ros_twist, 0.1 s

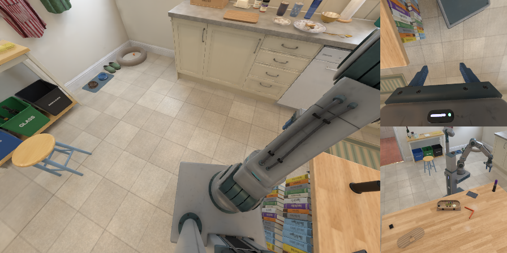R 350 -331 126, 0 0 -100, 36 93 0, 80. Base. Head 5 58. Camera -7 156 667, 53 5 -85, 9 -100 0

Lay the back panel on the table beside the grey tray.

twist: {linear: {x: -0.023, y: -0.035, z: 0.000}, angular: {x: 0.01, y: 0.01, z: -0.13}}
gripper: {position: 0.080}
cmd_vel: {linear: {x: -0.092, y: 0.000}, angular: {z: -0.05}}
head: {pan: 0.00, tilt: 0.00}
